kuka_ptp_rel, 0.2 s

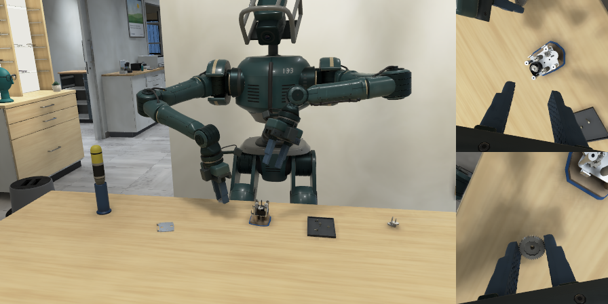R joints 81 39 -100 98 -90 69 -73, 447 -126 54, -6 18 -98, 75 65 8, 29. L joints 95 35 -97 115 -105 64 -54, 451 34 180, 31 -31 -90, -58 68 -44, 40. Torso joints 360. Base. Camera 1529 118 530, -94 -19 -28, -19 98 -3

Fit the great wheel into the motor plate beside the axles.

R: PTP_REL {A1 -1.81, A2 2.09, A3 2.62, A4 -1.09, A5 5.20, A6 -2.12, A7 4.63}
R: GRIP(24.5)
L: PTP_REL {A1 -3.03, A2 2.38, A3 1.99, A4 1.28, A5 -0.99, A6 -4.39, A7 9.67}
SET_torso({t1 1.8})
